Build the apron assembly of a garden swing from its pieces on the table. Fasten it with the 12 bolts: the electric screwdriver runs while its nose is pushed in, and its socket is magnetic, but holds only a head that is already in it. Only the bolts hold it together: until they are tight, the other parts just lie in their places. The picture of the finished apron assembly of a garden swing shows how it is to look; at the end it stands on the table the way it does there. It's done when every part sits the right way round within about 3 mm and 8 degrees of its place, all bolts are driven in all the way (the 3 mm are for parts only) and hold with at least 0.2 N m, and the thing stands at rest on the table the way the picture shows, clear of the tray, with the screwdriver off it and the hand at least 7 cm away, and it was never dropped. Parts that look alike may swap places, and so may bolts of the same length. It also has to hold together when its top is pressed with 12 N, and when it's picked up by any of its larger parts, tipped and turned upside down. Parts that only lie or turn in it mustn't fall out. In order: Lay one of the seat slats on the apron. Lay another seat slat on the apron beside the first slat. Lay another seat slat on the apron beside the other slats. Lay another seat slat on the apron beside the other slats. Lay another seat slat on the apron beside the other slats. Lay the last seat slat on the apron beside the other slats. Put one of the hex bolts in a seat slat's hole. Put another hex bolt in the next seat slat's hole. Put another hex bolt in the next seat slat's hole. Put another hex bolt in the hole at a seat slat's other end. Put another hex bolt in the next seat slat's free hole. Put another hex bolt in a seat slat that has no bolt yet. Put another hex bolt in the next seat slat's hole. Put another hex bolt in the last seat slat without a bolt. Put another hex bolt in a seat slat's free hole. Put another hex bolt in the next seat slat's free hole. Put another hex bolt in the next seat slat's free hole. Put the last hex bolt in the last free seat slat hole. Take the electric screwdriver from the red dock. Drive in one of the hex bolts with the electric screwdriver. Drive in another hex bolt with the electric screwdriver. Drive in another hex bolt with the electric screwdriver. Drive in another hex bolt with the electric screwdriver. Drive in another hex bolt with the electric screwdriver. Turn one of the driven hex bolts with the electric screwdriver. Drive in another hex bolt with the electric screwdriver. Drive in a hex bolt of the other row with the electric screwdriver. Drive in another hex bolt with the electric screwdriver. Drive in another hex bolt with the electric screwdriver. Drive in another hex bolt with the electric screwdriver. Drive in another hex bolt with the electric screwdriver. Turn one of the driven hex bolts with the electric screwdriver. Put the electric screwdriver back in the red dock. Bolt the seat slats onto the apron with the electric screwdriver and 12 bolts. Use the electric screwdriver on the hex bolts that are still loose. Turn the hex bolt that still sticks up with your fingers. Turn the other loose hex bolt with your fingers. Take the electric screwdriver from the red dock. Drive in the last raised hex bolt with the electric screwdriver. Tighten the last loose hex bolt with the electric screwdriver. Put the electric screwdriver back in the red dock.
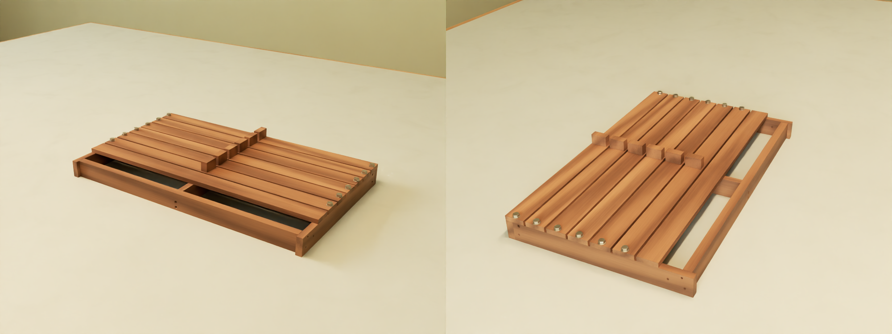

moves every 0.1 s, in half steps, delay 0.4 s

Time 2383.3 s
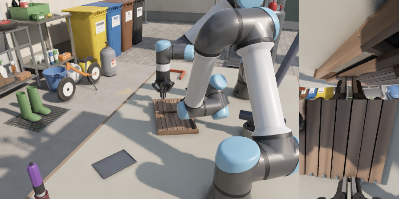C528 R516662565501600500402501481005 L541662545454568557422500438008

hold
hold
hold
hold
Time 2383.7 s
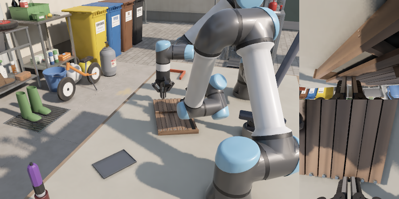C528 R516662565501600500402501481005 L541662545454568557422500438008

hold
hold
hold
hold
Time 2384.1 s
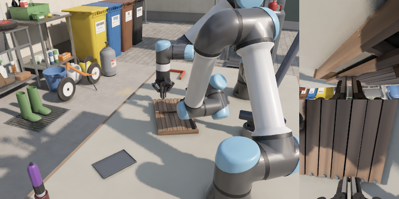C528 R516662565501600500402501481005 L541662545454568557422500438008

hold
hold
hold
hold
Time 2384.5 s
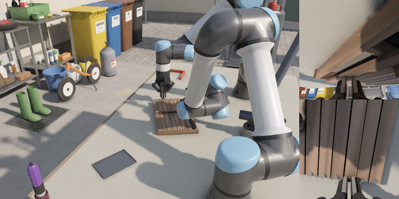C528 R516662565501600500402501481005 L541662545454568557422500438008

hold
hold
hold
hold
